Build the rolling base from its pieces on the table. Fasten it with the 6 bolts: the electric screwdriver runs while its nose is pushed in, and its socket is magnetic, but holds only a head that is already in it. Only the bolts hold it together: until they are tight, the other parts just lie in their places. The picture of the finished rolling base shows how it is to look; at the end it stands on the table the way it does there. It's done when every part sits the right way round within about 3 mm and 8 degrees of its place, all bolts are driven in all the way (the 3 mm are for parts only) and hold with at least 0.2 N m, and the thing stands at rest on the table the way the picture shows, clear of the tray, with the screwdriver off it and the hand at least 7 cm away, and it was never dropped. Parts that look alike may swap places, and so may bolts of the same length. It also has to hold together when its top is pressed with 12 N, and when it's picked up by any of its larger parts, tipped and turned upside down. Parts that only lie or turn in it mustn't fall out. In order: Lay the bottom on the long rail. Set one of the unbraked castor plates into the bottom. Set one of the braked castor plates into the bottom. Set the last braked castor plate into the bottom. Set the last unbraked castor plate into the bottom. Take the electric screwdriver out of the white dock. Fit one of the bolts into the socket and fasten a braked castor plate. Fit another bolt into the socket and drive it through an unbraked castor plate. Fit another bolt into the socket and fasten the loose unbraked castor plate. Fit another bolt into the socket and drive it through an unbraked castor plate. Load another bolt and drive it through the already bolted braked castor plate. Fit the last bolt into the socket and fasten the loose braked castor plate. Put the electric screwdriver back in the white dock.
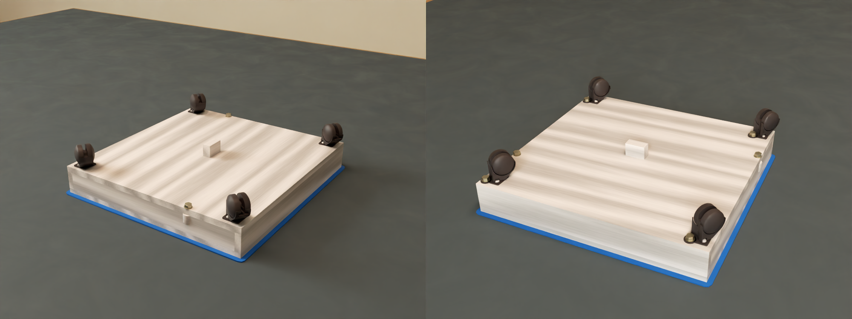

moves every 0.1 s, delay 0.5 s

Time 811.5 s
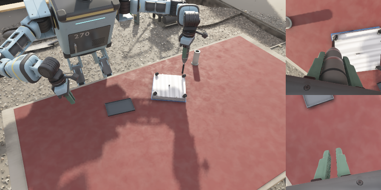C544 R414697447527596501521495402013e328658470 L561681521501600500453500412036e554643596

L500501500
hold
hold
hold
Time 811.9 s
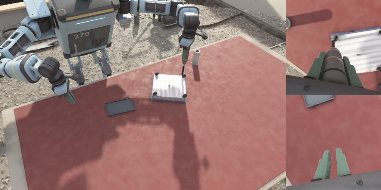C544 R414697447527596501521495402013e328658470 L561683521501600500453500412036e554643596

hold
Le499514497
Re499497499
hold
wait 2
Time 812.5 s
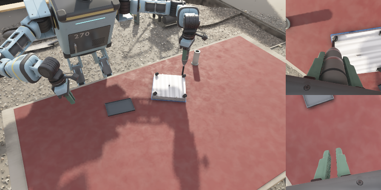C544 R414697447527596501521495402013e328658470 L562683521501600500453500412036e554644596

hold
hold
hold
L499501500
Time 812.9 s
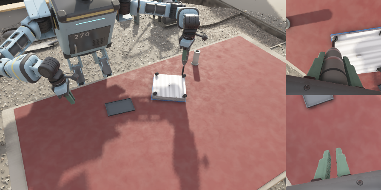C544 R414697447527596501520495402013e328657469 L562683521501600500453500412036e554647595

L499503500
L500505501
L500505500
L500506500
L500505500
L500505500
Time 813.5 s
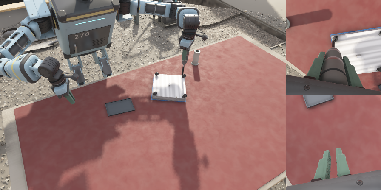C544 R414697447527596501521495402013e328657469 L561684521501600500453500412036e554648595

hold
hold
L500505500
hold
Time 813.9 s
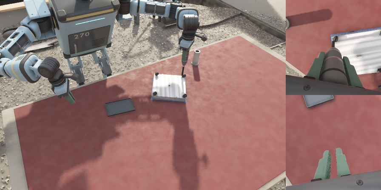C544 R414697447527596501521495402013e328657469 L561685521501600500453500412036e554648596

hold
hold
hold
Le497520496
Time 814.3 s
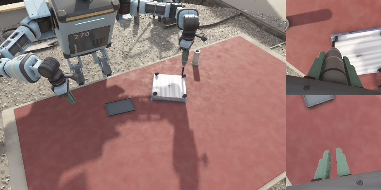C544 R414697447527596501521495402013e328657469 L561685521501600500453500412036e554648596

hold
L500506500
hold
hold
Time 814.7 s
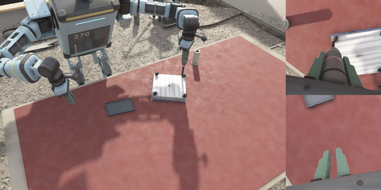C544 R414697447527596501521495402013e328657469 L561685521501600500453500412036e554648596

L500505500
hold
L500506500
hold
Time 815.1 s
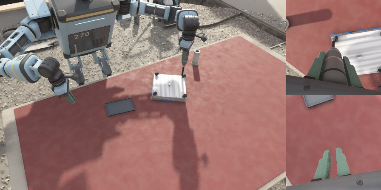C544 R414697447527596501521495402013e328657469 L561685521501600500453500412036e553653594

L500505500
hold
L500505500
hold
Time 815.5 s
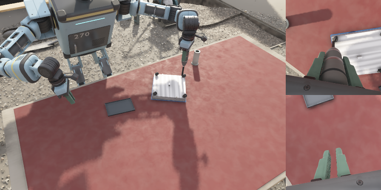C544 R414697447527596501521495402013e328657469 L561685521501600500453500412036e553653594

L500506500
hold
hold
hold
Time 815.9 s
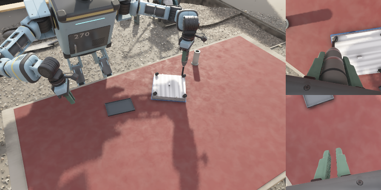C544 R414697447527596501521495402013e328657469 L561686521501600500453500412036e553653594

hold
hold
hold
L500506500
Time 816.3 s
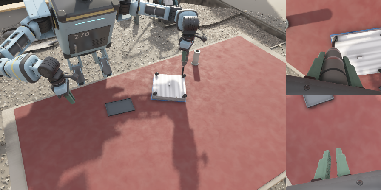C544 R414697447527596501521495402013e328657469 L561686521501600500453500412036e553653594

hold
hold
hold
hold
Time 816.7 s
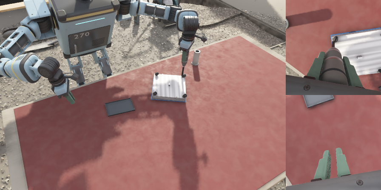C544 R414697447527596501521495402013e328657469 L561686521501600500453500412036e553653594

hold
hold
hold
hold
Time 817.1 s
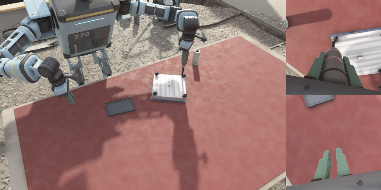C544 R414697447527596501521495402013e328657469 L561686521501600500453500412036e553653594

hold
hold
L500506500
hold
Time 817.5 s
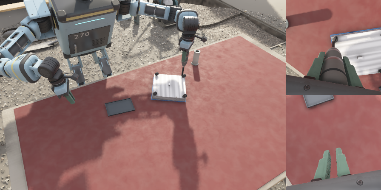C544 R414697447527596501521495402013e328657469 L561686521501600500453500412036e553653594

hold
hold
hold
hold
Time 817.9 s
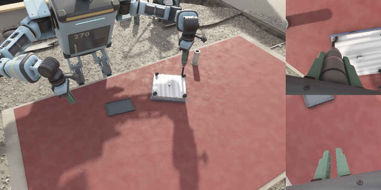C544 R414697447527596501521495402013e328657469 L561686521501600500453500412036e553653594

hold
hold
hold
hold
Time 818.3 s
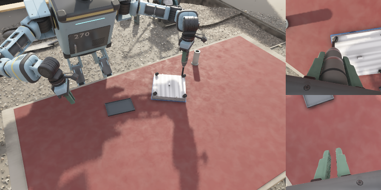C544 R414697447527596501521495402013e328657469 L561686521501600500453500412036e553653595

hold
hold
hold
hold
